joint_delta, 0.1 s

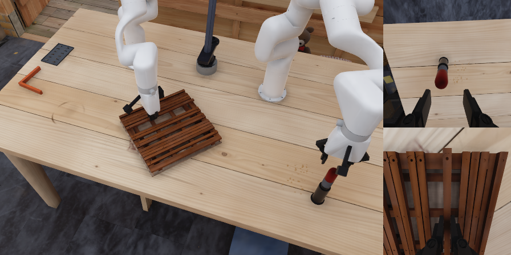R joints 49 5 -17 140 3 36 -109, 409 -105 75, 0 1 -100, -65 -76 0, 11. L joints -42 12 16 99 -3 70 -28, 530 571 242, -2 -2 -100, -4 -100 2, 56. Camera 1209 348 1122, -59 -21 -78, -32 95 -1

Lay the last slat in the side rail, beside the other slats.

R500499500500500500501489 L496504498510490469500500
